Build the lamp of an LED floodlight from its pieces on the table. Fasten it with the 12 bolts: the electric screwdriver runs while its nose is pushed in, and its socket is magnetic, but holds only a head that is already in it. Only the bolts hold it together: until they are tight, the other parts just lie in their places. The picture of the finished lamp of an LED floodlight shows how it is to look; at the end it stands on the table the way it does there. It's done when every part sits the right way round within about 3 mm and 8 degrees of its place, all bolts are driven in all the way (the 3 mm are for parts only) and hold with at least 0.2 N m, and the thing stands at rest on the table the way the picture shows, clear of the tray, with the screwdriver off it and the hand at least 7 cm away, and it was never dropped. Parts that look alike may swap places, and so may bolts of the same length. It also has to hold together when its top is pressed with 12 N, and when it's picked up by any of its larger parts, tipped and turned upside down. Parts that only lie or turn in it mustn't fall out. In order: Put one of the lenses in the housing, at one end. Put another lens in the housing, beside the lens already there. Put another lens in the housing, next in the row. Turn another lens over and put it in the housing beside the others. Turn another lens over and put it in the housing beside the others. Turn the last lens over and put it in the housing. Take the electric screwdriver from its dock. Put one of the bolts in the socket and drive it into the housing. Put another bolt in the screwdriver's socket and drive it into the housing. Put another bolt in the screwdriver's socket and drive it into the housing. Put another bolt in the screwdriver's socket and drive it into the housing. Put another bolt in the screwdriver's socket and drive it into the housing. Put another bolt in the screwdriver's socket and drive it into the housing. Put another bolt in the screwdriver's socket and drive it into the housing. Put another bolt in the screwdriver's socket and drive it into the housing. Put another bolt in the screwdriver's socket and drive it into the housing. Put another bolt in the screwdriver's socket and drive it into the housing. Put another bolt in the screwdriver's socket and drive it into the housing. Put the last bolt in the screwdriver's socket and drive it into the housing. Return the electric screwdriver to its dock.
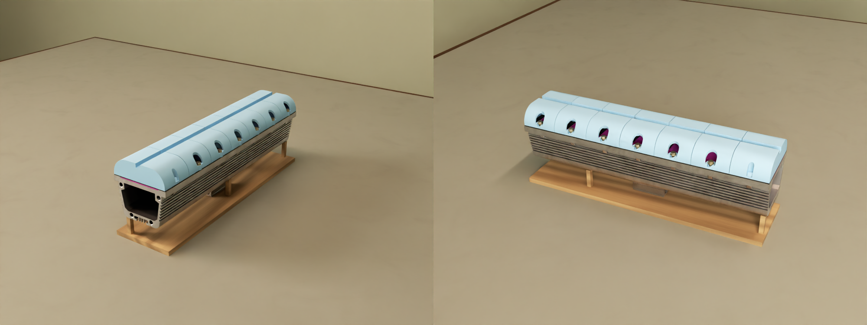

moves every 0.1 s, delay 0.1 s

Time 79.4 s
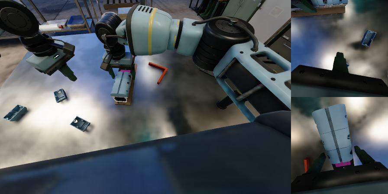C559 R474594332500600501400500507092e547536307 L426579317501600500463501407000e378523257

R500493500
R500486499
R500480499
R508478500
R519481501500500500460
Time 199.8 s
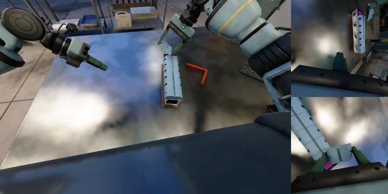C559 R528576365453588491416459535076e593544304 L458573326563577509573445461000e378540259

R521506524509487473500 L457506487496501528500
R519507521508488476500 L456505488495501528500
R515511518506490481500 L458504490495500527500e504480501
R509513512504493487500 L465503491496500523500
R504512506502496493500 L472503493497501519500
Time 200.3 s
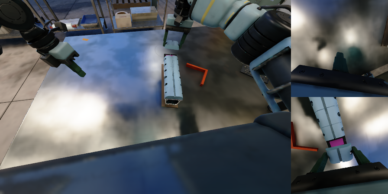C559 R539580376496600499401496512076e575535308 L435576320517598503592485464000e378528258

R501511502 L482503495498501513500
R499506501 L490501498499500507500
R499503500500500500500 L496501499499500503500
hold
hold
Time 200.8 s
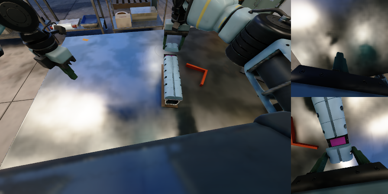C559 R539584377500600500400500509076e572536308 L428578318501600500593499464000e379525258

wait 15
R500500499
R500502497
R500505494499500500500
R499509491498499500500
R498511489498499500500
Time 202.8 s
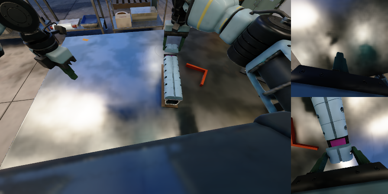C559 R539585376500600499400500510076e574536308 L428578318501600500593499464000e379525258

R499510490
R500508492
R501507494
R501506496
R500505499
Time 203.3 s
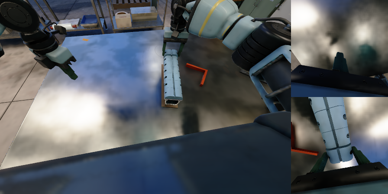C559 R539590371500600498400500509076e580539308 L428578318501600500593499464000e379525258

R500504500
R499503500
R500503500
hold
hold
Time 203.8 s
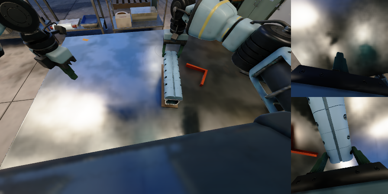C559 R539592371500600498400500509076e580540308 L428578318501600500593499464000e379525258

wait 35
R500502500499500500516
hold
hold
hold
R500499500
R500497500
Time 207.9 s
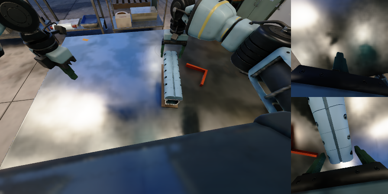C559 R539592371500600497400500509092e579541308 L428578318501600500593499464000e379525258

R500493500
R499486500
R500481499
R502476495
R504473489
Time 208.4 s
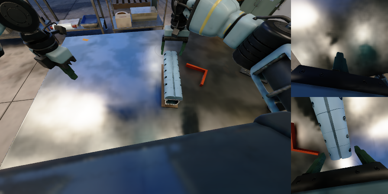C559 R538586371500600497400500509092e579538308 L428578318501600500593499464000e379525258

R505469482501500500500
R505468475501500500460
R507467470500500500460
R508468468500500500460e527484490
R508468468500500500460e525477488
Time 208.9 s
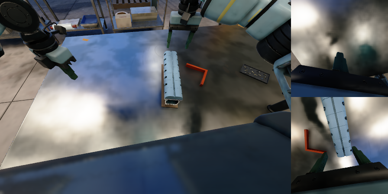C559 R541570360500600499400500509071e591531305 L428578318501600500593499464000e379525258

R507467469500500500460e522472486 Le500498500
R506468469500500500460e519473486
R506470470499500500472e516476486
R504469474500500500500e512476486
R504478478
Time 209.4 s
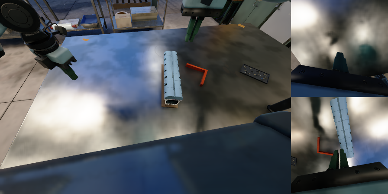C559 R545552343500600500400500508000e603518297 L428578318501600500593499464000e379525258

R503486486
R502491493
hold
R500499499
hold
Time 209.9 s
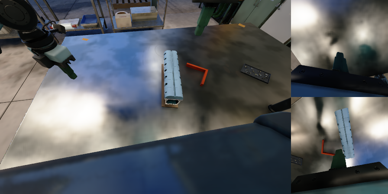C559 R546544336500600500400500509000e606513294 L428577318501600500593499464000e379524258

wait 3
B499498500
B499495500
B498492500
B497490500
B497488500
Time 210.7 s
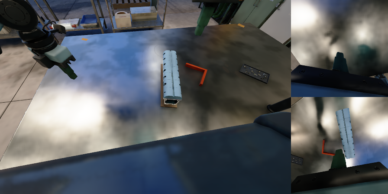C559 R546544336500600500400500508000e606512294 L428577318501600500593499464000e379524258

B497486500
B496484500
B495481500
B494479500
R501500500 B494477500
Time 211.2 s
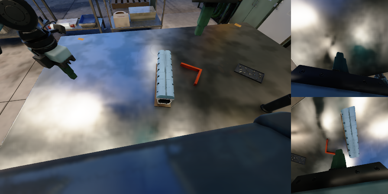C559 R546544336500600500400500508000e606512294 L428577318501600500593499464000e379524258

B493476500
B493474500
B492472500
B492470500
B492468500
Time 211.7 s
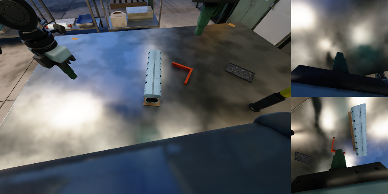C559 R546544336500600500400500508000e606512294 L428577318501600500593499464000e379524258

B492467499
B491466499
B490465500
B490464500
B490463500
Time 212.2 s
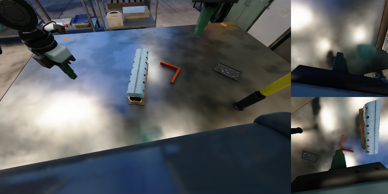C559 R546544336500600500400500508000e606512294 L428577318501600500593499464000e379524258

B490462500
B490461500
B490460500
B489460500
B489460500
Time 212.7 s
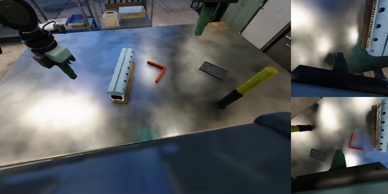C559 R546544336500600500400500508000e606513294 L428577318501600500593499464000e379524258

B489460499
B490461499
B490461500
B490461500
B489461500
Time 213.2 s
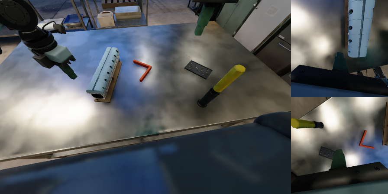C559 R546544336500600500400500508000e605512294 L428577318501600500593499464000e379524258

B489462500
B490463500
B491464500
B491465500
B491466500
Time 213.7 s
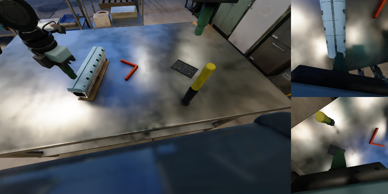C559 R546544336500600500400500508000e606513294 L428577318501600500593499464000e379524258

B491467499
B491468499
B492470500
B493472500
B493474500
